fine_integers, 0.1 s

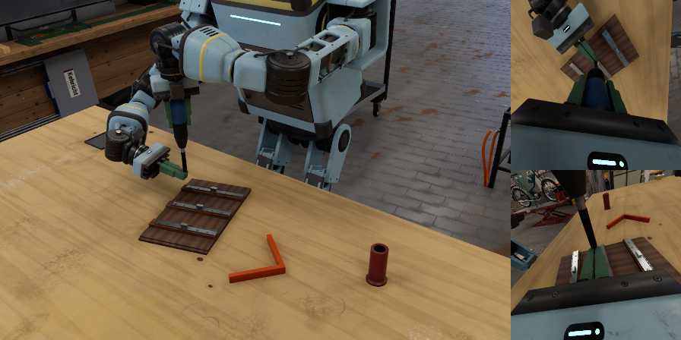R 428 -30 110, -25 94 -24, 97 25 0, 1. L 424 -23 267, -1 1 -100, -82 58 1, 35. Base. Camera 1262 930 836, -66 -56 -50, -63 78 -3
42803,-2997,10962,-11670,-15134,-9166,137,42433,-2278,26663,14462,-27850,-121,3521,0,0,0

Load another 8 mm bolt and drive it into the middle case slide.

42735,-2979,10936,-11655,-15142,-9157,0,42447,-2284,26778,14509,-27910,-20,38,0,-1,0
